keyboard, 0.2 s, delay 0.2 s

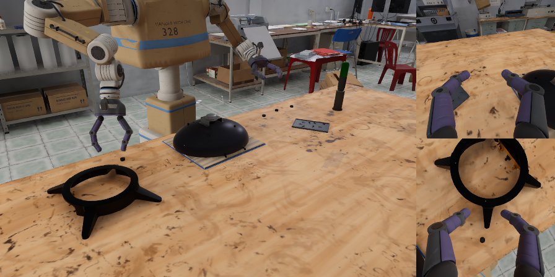R -303 442 863, 1 91 -42, -100 -1 -4, 58, tips 0 -37 146, 0 37 147. L 256 326 1265, 36 31 -88, -93 0 -37, 60, tips 0 38 146, 0 -38 147. Base. Camera 542, 0 43 90, 100 0 0

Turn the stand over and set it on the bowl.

R> a2 f7 w1
